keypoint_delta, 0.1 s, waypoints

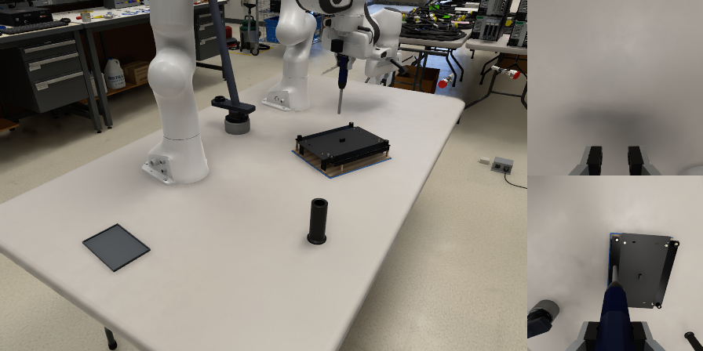R 266 328 1274, -1 100 0, 55 0 -83, 29. L 500 484 1596, 1 100 0, -79 1 -61, 24. Camera 1375, 0 51 86, 100 1 0

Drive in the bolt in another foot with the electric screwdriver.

R551507530519501478487500526 L500500500500500500500500500
